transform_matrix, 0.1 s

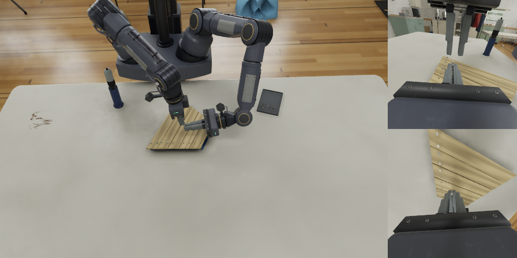R 524 98 130, -1 15 -99, -100 -9 -1, 14. L 524 117 87, 9 -98 -15, -100 -9 0, 2. Base. Camera 1290 173 1011, -63 -2 -77, 1 100 -4
right matrix: 0.088 -0.996 -0.007 0.524 -0.985 -0.088 0.146 0.098 -0.146 -0.006 -0.989 0.130; gripper: 0.014
left matrix: 0.015 -0.996 0.086 0.524 -0.150 -0.087 -0.985 0.117 0.989 0.002 -0.151 0.087; gripper: 0.002
base: 0.000 0.000 0.000

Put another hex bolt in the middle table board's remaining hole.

right matrix: 0.089 -0.996 -0.007 0.523 -0.985 -0.089 0.147 0.098 -0.147 -0.006 -0.989 0.131
left matrix: 0.016 -0.996 0.090 0.525 -0.150 -0.091 -0.984 0.107 0.989 0.003 -0.151 0.087; gripper: 0.000
